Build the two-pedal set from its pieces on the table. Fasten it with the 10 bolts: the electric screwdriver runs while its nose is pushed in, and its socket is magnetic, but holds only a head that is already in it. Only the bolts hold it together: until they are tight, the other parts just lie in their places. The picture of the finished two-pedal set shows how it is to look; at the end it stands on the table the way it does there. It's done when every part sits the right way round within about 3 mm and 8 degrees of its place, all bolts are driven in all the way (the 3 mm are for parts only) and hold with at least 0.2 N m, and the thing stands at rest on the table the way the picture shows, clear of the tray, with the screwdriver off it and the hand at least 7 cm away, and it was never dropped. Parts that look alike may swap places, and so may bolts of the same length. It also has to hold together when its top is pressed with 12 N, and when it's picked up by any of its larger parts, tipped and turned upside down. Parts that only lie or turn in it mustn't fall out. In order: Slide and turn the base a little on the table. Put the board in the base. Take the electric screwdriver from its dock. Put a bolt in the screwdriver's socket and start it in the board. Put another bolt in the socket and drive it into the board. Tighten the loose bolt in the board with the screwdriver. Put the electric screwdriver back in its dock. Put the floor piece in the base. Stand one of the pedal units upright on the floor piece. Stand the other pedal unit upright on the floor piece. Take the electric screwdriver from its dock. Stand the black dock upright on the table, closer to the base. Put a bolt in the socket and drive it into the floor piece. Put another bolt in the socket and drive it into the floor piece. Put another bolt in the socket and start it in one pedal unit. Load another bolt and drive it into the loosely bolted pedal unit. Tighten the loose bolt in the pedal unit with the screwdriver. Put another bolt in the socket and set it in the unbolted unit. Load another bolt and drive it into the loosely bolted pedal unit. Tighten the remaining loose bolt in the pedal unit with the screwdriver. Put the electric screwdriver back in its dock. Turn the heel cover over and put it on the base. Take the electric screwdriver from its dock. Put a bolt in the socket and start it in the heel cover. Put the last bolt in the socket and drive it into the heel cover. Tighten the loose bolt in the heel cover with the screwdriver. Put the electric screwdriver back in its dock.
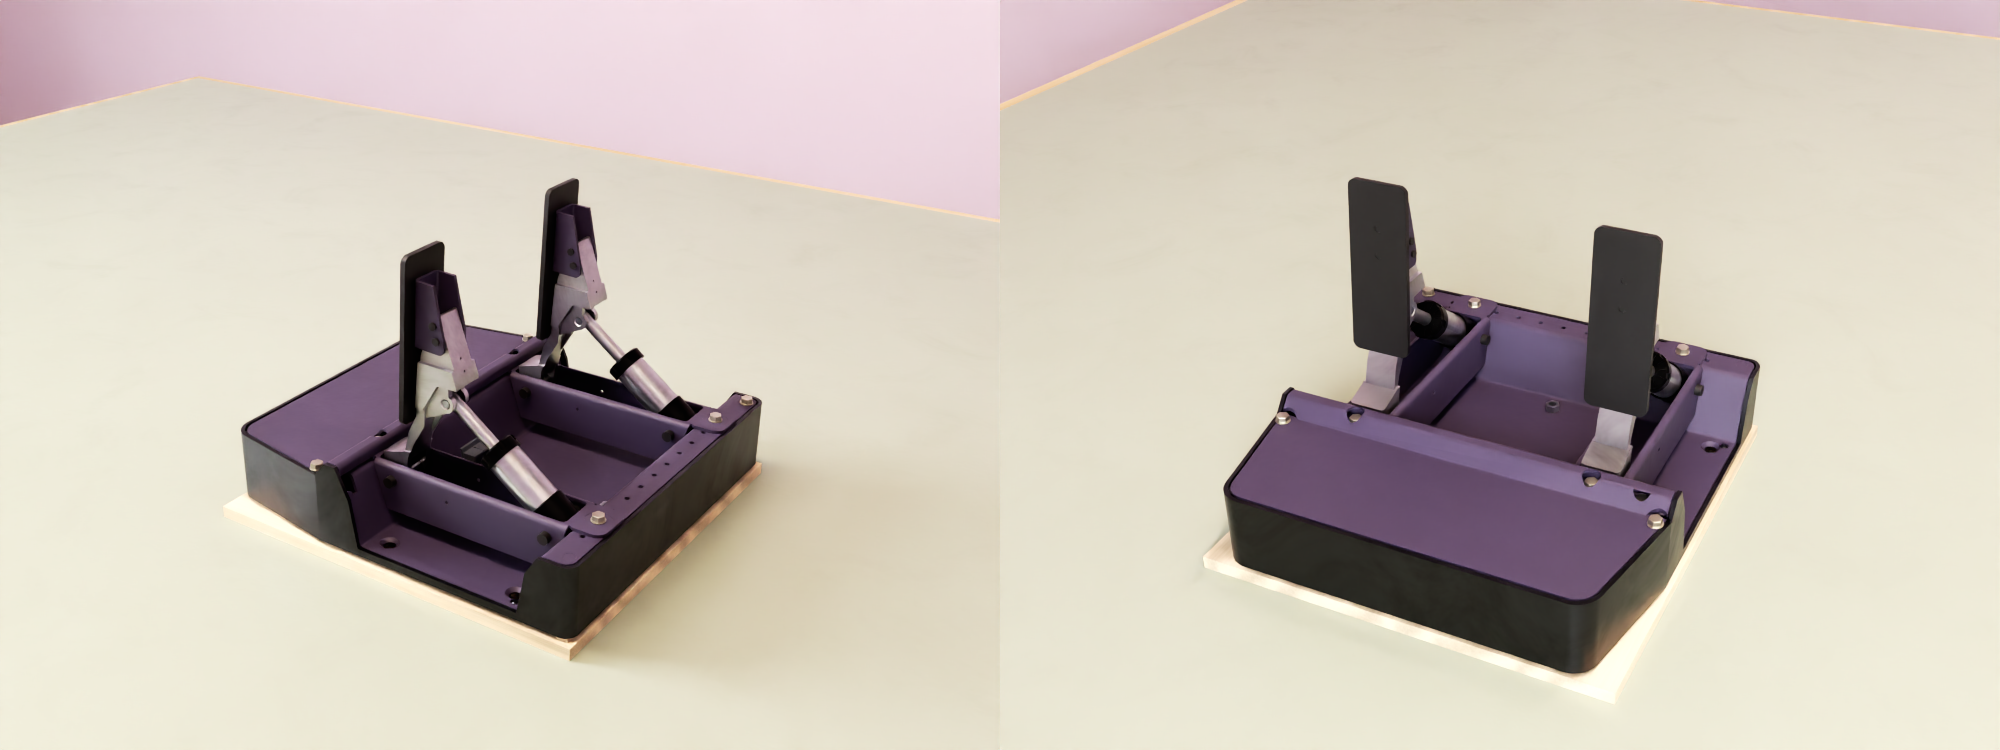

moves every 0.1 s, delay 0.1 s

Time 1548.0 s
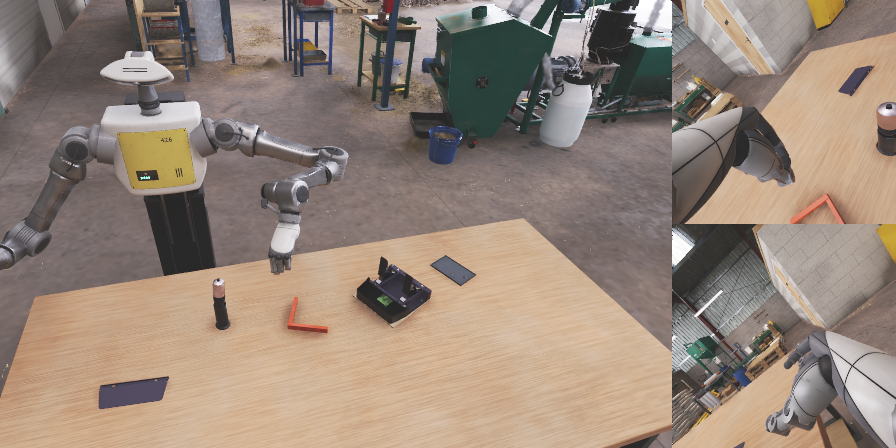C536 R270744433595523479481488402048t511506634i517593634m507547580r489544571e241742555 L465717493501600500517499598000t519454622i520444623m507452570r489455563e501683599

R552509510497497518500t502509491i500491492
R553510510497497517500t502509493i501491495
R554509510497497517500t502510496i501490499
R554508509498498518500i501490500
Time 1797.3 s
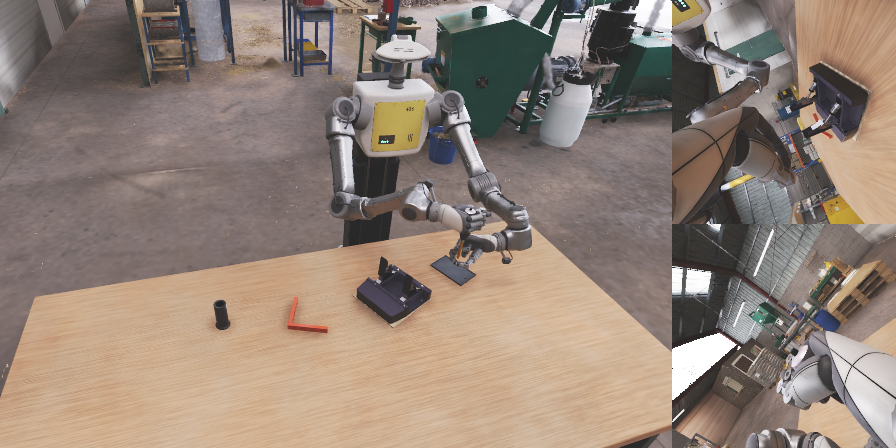C536 R621683526598496519518497402000t522561616i521538577m506537577r491533571e516729601 L605730522435523428575503434000t519455622i520443623m507451569r489453560e652718627

Lt498496498
Lt498496498
Lt498496498
Lt498496498
Lt498496498
Rr499510486 Lt498496498
Lt498496498
Lt498496498
Lt498496498
Lt498496498
Lt498496498
Rr500510486 Lt498496498
Lt498496498
Lt498496498
Lt498496498
Lt498496498
Lt498496498
Lt498496498
Lt498496498
Lt498496498
Lt498496498
L499497502t498496498
L499494503t498496498
L499491503t498496498
L500490503t498496498
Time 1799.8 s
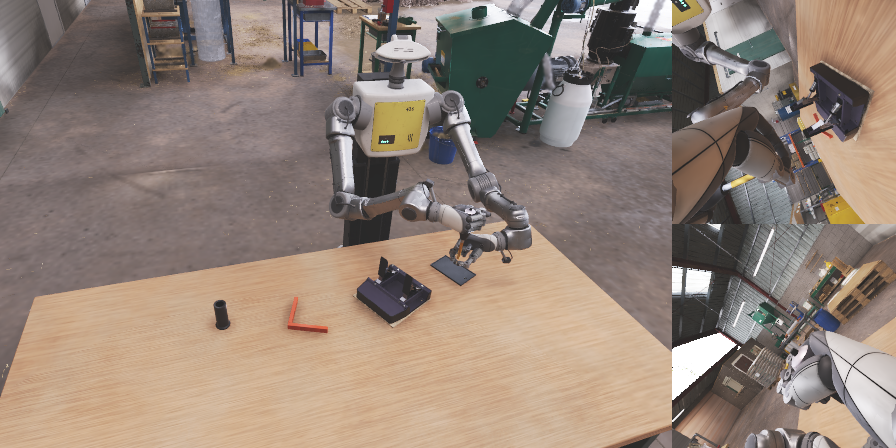C536 R621683526598496519519497402000t522561616i521538577m506537577r490533571e516729601 L605729522435524428575503434000t519455622i520443623m507451569r489453560e652719627

L500491502t498496498
Lt498496498
Rr501510486 Lt498496498
Lt498496498
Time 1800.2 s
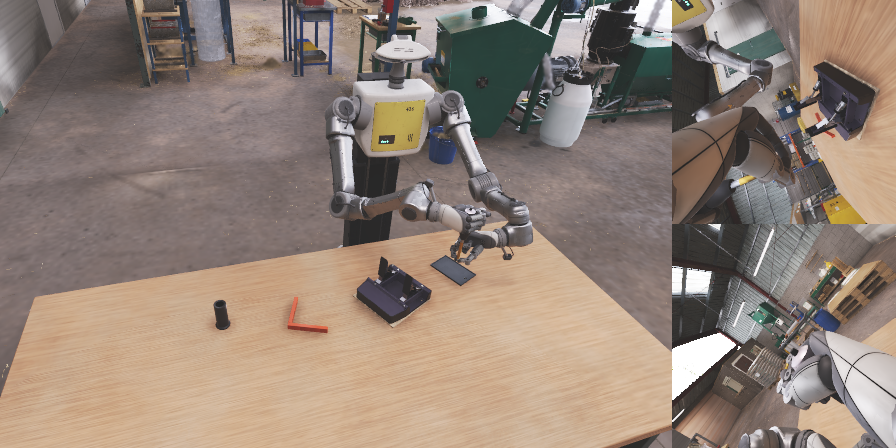C536 R621683526598496519519497402000t522561616i521538577m506537577r490533571e516729601 L605727523435524428575503434000t519455622i520443623m507451569r489453560e653718627

Lt498496498
Lt498496498
Lt498496498
Rr500510486 Lt498496498
Lt498496498
L500499502t498496498
L500500501t498496498
Lt498496498
Lt498496498
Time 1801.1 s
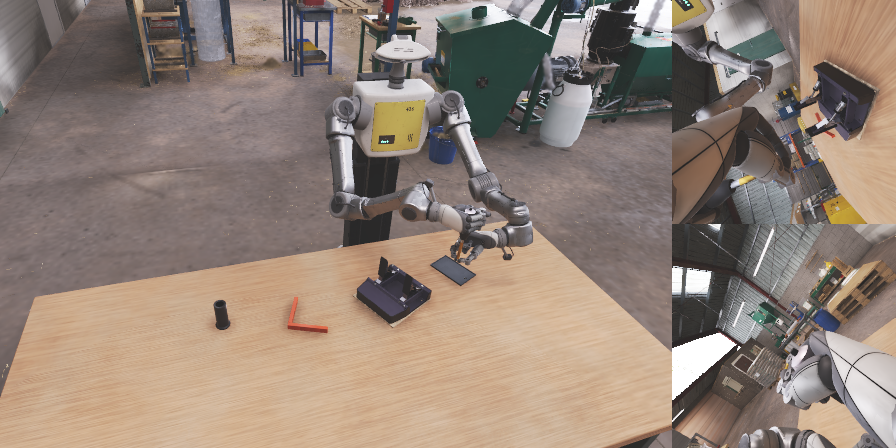C536 R621683526598496519519497402000t522561616i521538577m506537577r491533571e516729601 L605727523435523428575503434000t519455622i520443623m507451569r489453560e653718627

Lt498496498
Lt498496498
L500499501t498496498
Ri500512484 Lt498496498
Rr499510486 Lt498496498
Lt498496498
Lt498496498
Lt498496498i501504498
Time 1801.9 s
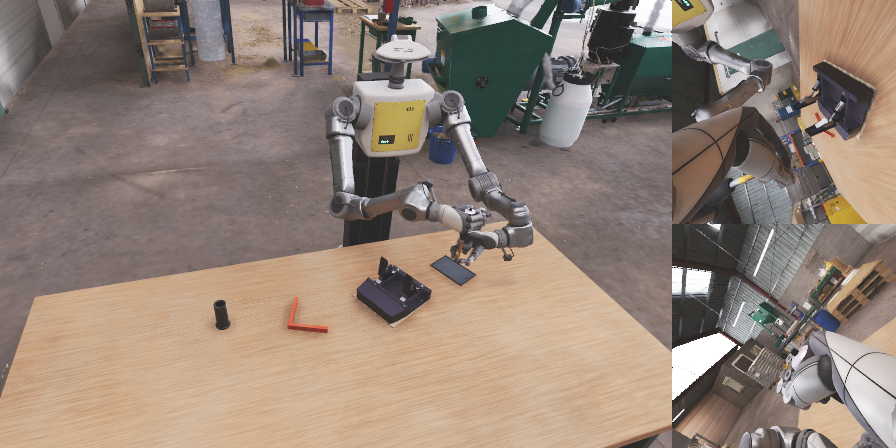C536 R621683526598496519519497402000t522561616i521538577m506537577r490533571e516729601 L605727522435523428575503434000t519455622i520443623m507451569r489453560e653718627

L499498502t498496498
Rr500510486 Lt498496498
L499498502t497496498i500503498
L499497501500499499500t497496498
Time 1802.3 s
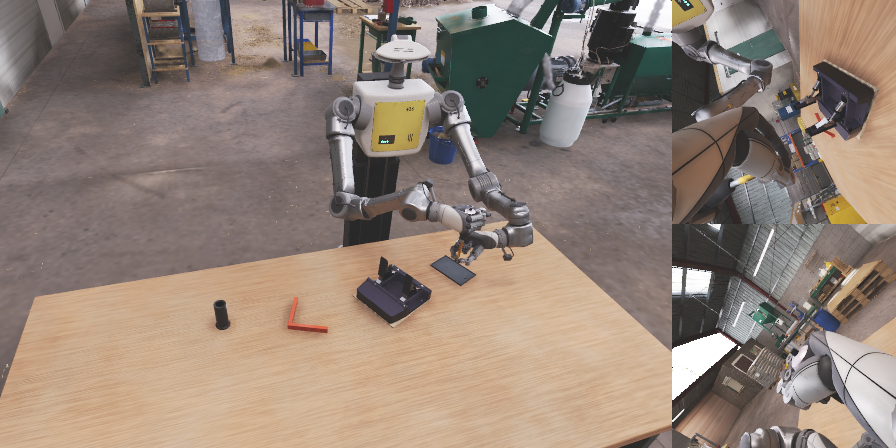C536 R621683526598496519519497402000t522561616i521538577m506537577r490533571e516729601 L605727522435523428575503434000t519455622i520444623m507451569r489453560e653718627

L498497502500494499500t498496498
Ri501512485 L498498502500489500500t498496498
L499498502499496500500t498496499
L501498501499508500500t498496499
